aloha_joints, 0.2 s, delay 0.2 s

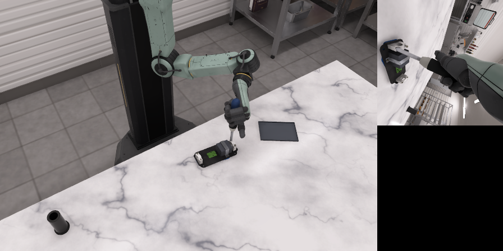R joints -37 -4 116 -74 -95 -11, 472 0 167, 0 -94 -35, 100 1 -3, 0, tips 80 114 95, 28 38 83, 6 37 70, -16 38 60. Torso joints 625. Camera 1016 -461 996, -55 34 -76, 53 85 0
[-0.651, -0.062, 2.033, -1.287, -1.662, -0.195, 0.00, 0.080, 0.114, 0.095, 0.028, 0.038, 0.083, 0.006, 0.037, 0.070, -0.016, 0.038, 0.060, 0.625]

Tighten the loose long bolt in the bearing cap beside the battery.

[-0.653, -0.064, 2.012, -1.304, -1.657, -0.189, 0.00, 0.079, 0.114, 0.096, 0.029, 0.038, 0.078, 0.006, 0.040, 0.069, -0.016, 0.041, 0.058, 0.624]
